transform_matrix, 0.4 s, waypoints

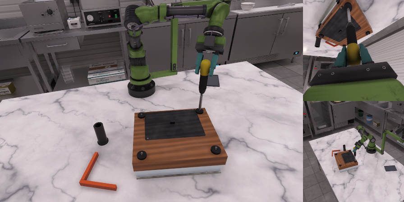R 409 178 293, 45 -37 -81, 64 77 0, 39. Camera 941 -127 592, -80 16 -58, 23 97 -5
matrix: -0.622 0.640 0.451 0.409 0.518 0.769 -0.375 0.178 -0.586 0.000 -0.810 0.293; gripper: 0.039

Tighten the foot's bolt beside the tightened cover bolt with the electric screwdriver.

matrix: -0.689 0.527 0.498 0.410 0.427 0.850 -0.309 0.180 -0.586 0.000 -0.810 0.300; gripper: 0.029
